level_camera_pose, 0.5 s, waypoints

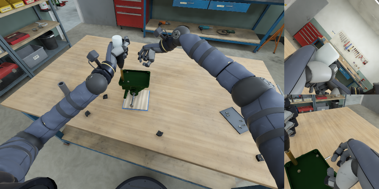R -2 388 523, -46 85 -27, -52 0 86, 7, tips 17 31 107, 18 62 108, 6 43 74, -10 40 66, -22 39 59. L -41 261 490, 86 -8 50, 50 18 -85, 0, tips 37 -65 102, 20 -35 73, 6 -33 73, -9 -28 69, -20 -28 67. Base. Head 7 50. Camera 636, 0 77 64, 100 0 0
R499597381454585473448500586007t500500500i500500500m500500500r500500500l500500500 L490565372586492550550518415000t500500500i500500500m500500500r500500500l500500500 B500500500 E500500

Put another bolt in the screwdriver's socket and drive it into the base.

R507600377450582473450498586010t500498500i499502500 L490566373586492550550518415000t497493496i503491478m499488483r498484484l499489480
